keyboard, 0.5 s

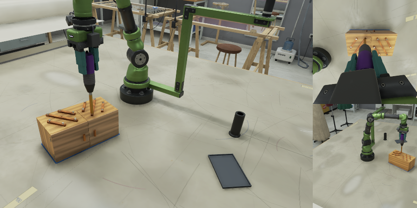R -196 294 702, 2 100 -2, -59 -1 -81, 37. Camera 1348, 3 51 86, 100 -6 0

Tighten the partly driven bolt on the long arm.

> a1 f3 x10
